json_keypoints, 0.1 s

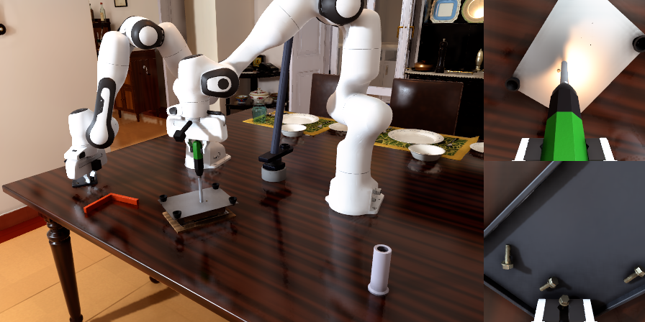R 476 -577 18, 0 0 -100, -94 -34 0, 6. L 415 -6 237, 2 2 -100, 23 -97 -1, 28. Camera 1250 854 632, -73 -59 -35, -63 78 -2
{"right": {"points": [476.6, -577.3, 137.8, 488.4, -573.1, 17.7, 464.0, -581.8, 17.8]}, "left": {"points": [412.4, -7.9, 357.0, 420.1, -29.3, 236.8, 409.2, 17.5, 237.4]}}

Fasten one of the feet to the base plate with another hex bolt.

{"right": {"points": [476.3, -580.3, 137.8, 484.9, -574.7, 17.8, 467.3, -584.3, 17.8]}, "left": {"points": [412.0, -7.2, 352.0, 416.9, -15.5, 232.0, 412.4, 3.9, 232.1]}}
